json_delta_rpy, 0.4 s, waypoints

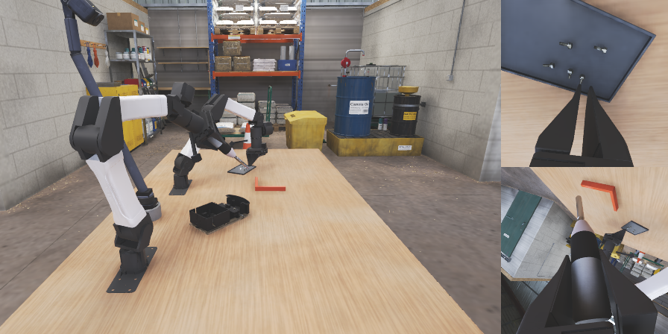R 266 14 257, 58 65 -50, -77 23 -60, 36. L 369 559 28, 6 -2 -100, 30 95 -1, 10. Camera 368 -1014 498, 0 96 -30, 100 -1 -1

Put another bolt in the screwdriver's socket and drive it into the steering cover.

{"right": {"position": {"x": -0.1, "y": -0.1, "z": -0.2}, "grip": 0.35}, "left": {"position": {"x": -0.5, "y": -1.9, "z": -6.7}, "rotation": {"roll": -0.1, "pitch": 0.2, "yaw": -0.5}}}
